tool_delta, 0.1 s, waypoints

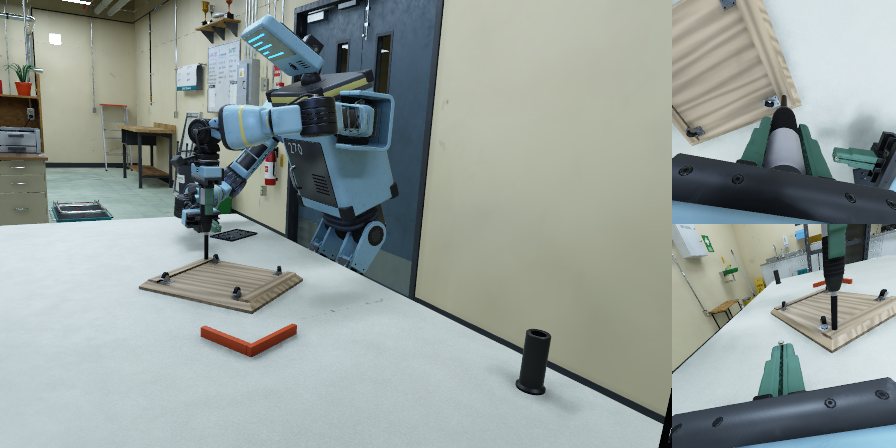R -348 341 1466, 68 16 -72, -73 0 -68, 2. L -339 254 1312, 1 100 0, -55 1 83, 31. Base. Camera 419, 1 20 98, 100 -6 0

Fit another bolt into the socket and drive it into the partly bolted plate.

R499501500500499500499 L500499507499500500469 B500500500
